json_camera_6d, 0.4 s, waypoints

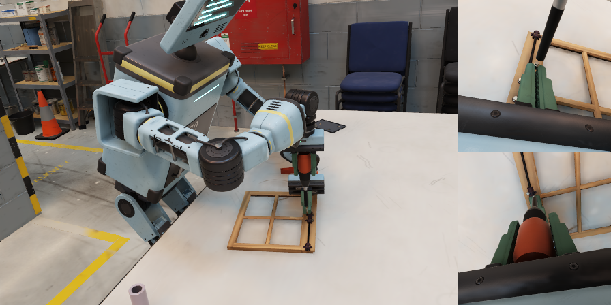R 217 53 1186, 12 90 42, -97 1 24, 38. L 237 171 1255, -11 72 -69, -98 3 19, 2. Base. Camera 755, -11 -90 -42
{"right": {"position": [0.217, 0.053, 1.186], "rotation": [-0.206, 0.440, -0.874, -0.972, 0.014, 0.236], "gripper": 0.038}, "left": {"position": [0.237, 0.171, 1.255], "rotation": [-0.159, -0.697, -0.699, -0.981, 0.033, 0.190], "gripper": 0.002}, "base": [0.000, 0.000, 0.000]}

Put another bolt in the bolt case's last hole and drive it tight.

{"right": {"position": [0.217, 0.058, 1.188], "rotation": [-0.205, 0.440, -0.874, -0.972, 0.015, 0.236], "gripper": 0.000}, "left": {"position": [0.237, 0.170, 1.255], "rotation": [-0.159, -0.698, -0.699, -0.981, 0.033, 0.191], "gripper": 0.003}, "base": [0.000, 0.000, 0.000]}
